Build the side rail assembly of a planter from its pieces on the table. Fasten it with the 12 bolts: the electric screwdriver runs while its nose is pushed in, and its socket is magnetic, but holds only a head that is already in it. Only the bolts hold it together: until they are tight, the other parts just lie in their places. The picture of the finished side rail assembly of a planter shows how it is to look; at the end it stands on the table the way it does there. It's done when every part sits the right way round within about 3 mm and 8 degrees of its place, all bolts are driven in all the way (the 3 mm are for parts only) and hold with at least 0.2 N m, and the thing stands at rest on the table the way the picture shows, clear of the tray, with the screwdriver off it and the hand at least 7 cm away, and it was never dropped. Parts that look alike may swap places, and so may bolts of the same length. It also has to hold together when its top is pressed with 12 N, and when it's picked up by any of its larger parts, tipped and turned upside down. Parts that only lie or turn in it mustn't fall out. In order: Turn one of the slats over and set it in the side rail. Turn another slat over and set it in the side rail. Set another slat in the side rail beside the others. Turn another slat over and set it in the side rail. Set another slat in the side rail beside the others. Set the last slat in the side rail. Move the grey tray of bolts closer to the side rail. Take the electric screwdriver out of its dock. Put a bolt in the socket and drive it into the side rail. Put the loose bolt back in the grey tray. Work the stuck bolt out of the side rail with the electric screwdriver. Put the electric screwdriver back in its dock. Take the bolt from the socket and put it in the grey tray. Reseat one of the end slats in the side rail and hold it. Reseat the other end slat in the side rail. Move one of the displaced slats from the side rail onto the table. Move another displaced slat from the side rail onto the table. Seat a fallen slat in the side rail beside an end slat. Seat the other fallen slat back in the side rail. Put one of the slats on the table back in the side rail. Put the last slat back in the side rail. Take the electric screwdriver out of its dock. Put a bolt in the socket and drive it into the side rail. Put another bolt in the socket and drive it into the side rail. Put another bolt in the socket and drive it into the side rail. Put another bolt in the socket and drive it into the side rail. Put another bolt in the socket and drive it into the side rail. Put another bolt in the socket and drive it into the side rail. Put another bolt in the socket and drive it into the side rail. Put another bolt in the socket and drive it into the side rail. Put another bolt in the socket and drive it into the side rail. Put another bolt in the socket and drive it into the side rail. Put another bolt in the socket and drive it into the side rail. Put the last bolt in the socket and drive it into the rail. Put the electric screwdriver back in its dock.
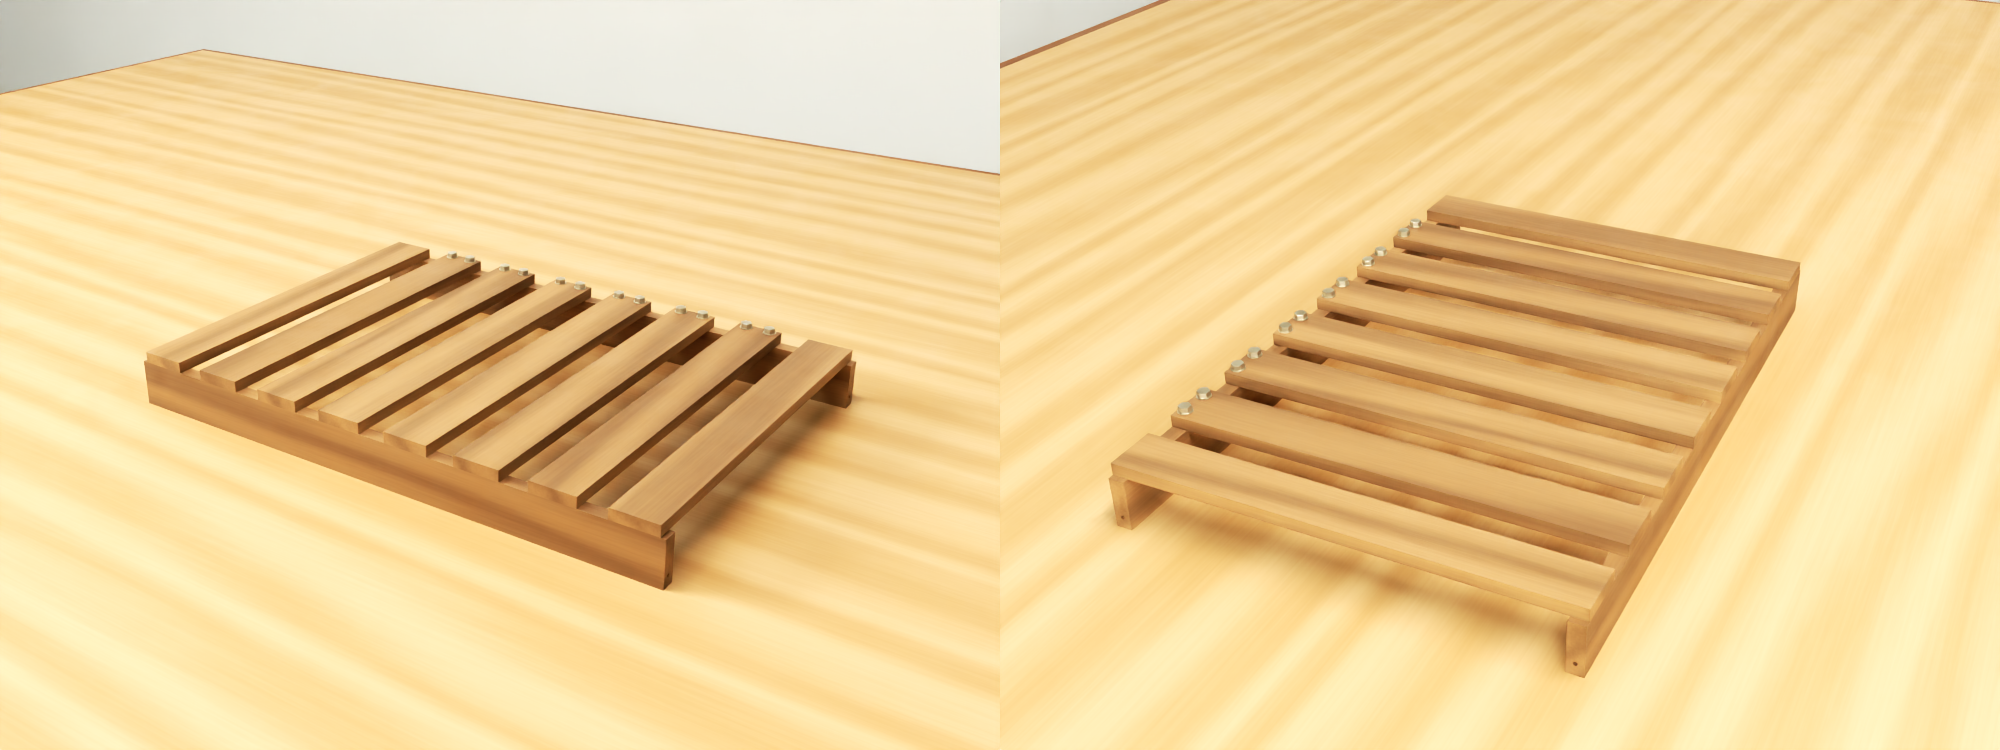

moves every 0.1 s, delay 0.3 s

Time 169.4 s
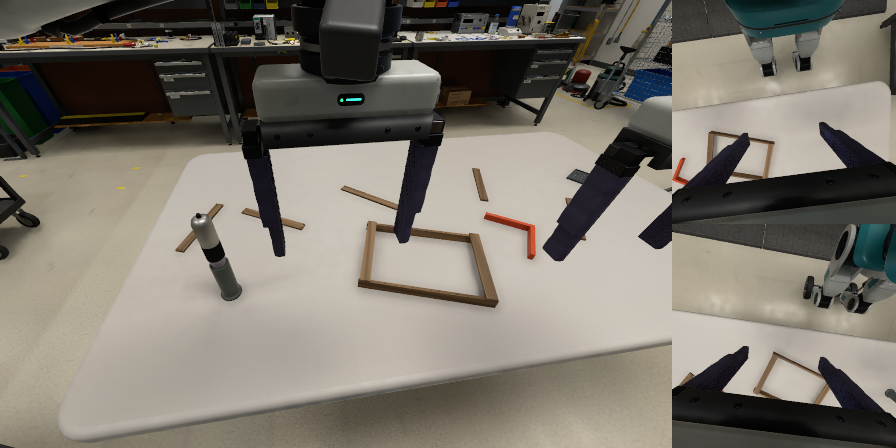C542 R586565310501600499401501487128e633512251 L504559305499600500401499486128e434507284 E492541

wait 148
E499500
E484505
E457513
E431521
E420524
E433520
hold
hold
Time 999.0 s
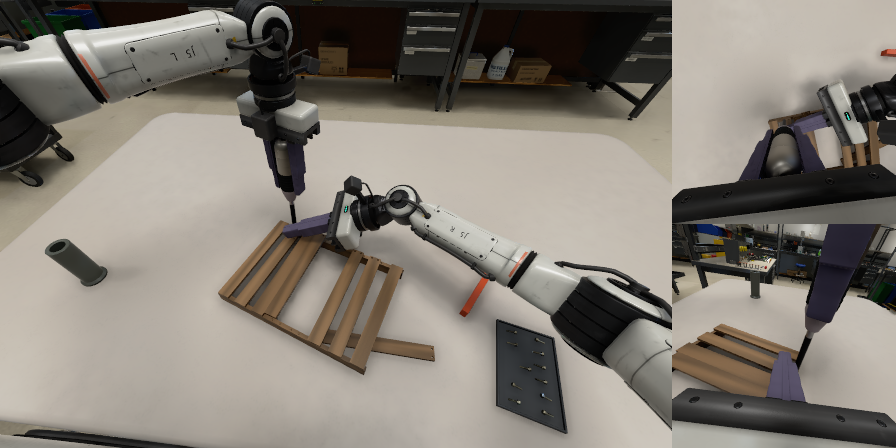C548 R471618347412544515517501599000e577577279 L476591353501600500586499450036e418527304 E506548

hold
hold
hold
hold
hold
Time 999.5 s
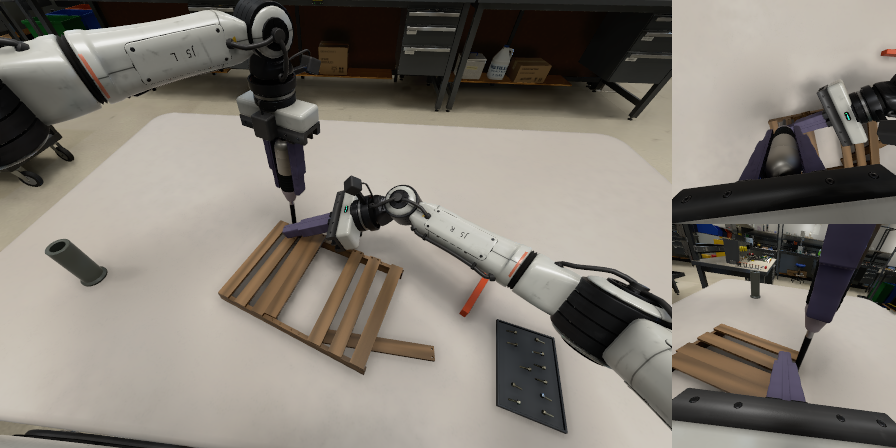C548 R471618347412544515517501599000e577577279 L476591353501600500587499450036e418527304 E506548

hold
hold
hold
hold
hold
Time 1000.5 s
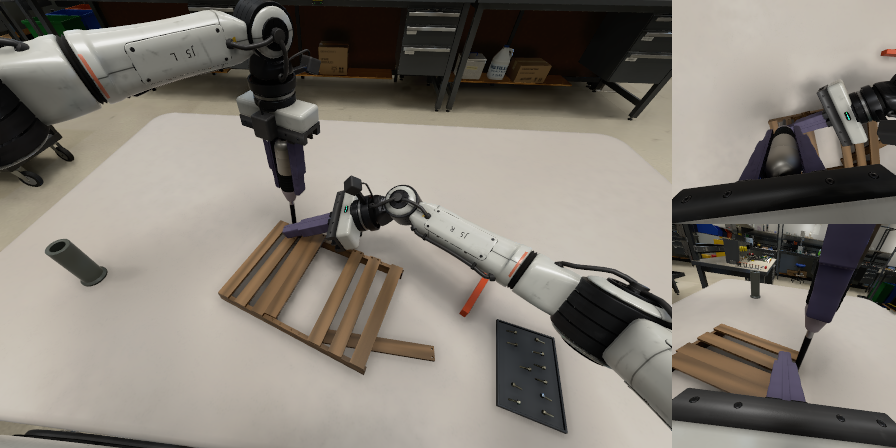C548 R471618347412544515517501599000e577577279 L476591353501600500586499450036e418527304 E506548

hold
hold
hold
hold
hold
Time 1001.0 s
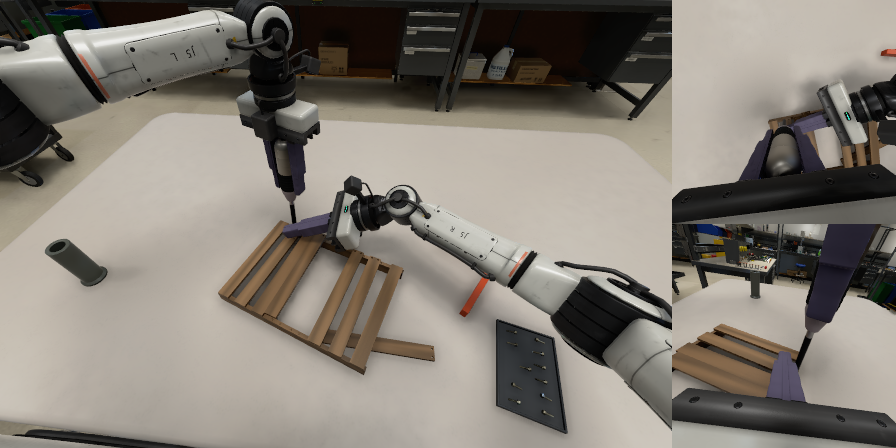C548 R471618347412544515517501599000e577577279 L476591353501600500586499450036e418527304 E506548

hold
hold
hold
hold
hold
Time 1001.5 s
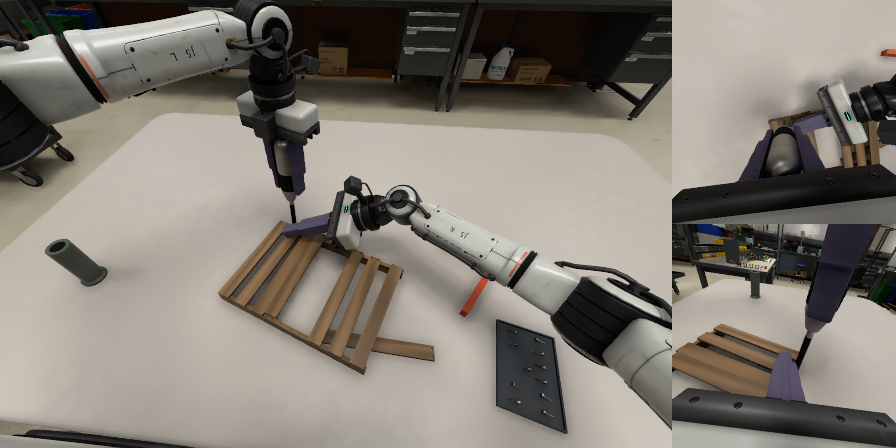C548 R471618347412544515517501599000e577577279 L476591353501600500587499450036e418527304 E506548

hold
hold
hold
hold
hold
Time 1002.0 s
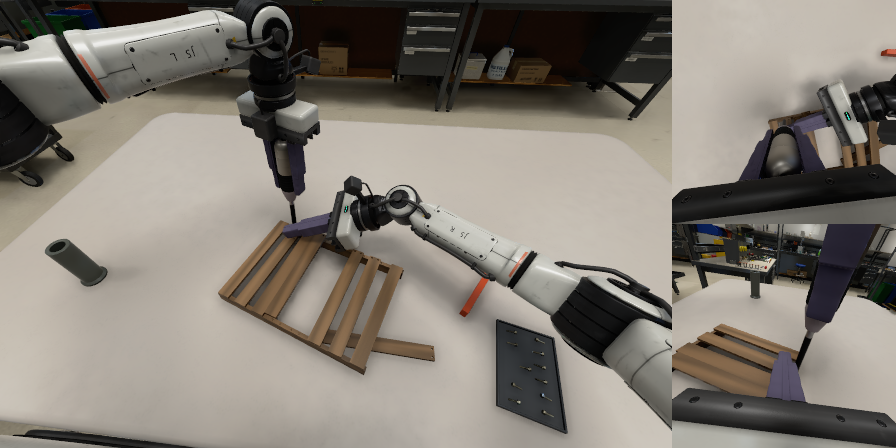C548 R471618347412544515517501599000e577577279 L476591353501600500586499450036e418527304 E506548

hold
hold
hold
hold
hold
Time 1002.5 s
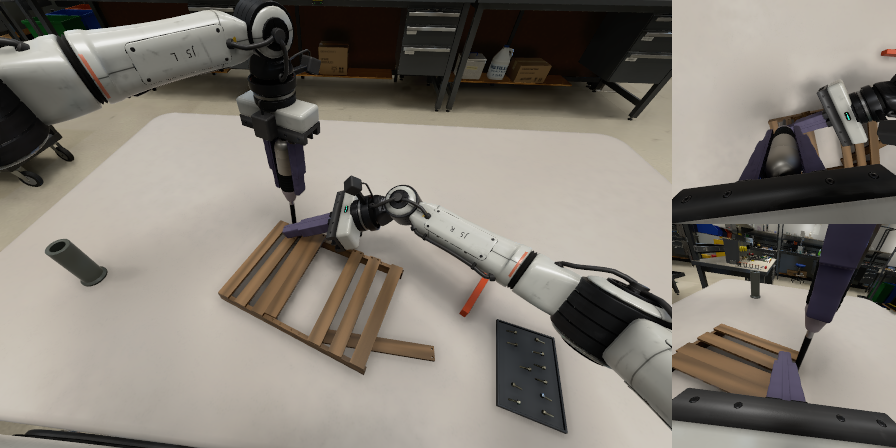C548 R471618347412544515517501599000e577577279 L476591353501600500587499450036e418527304 E506548

hold
hold
hold
hold
hold
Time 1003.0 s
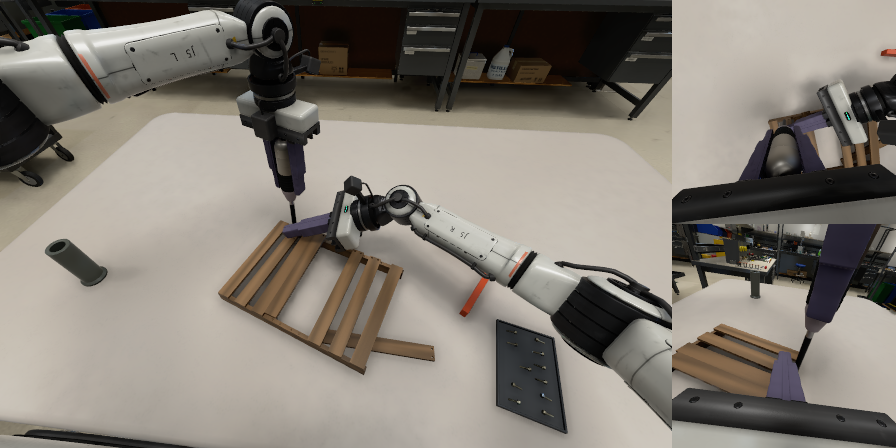C548 R471618347412544515517501599000e577577279 L476591353501600500586499450036e418527304 E506548

hold
hold
hold
hold
hold
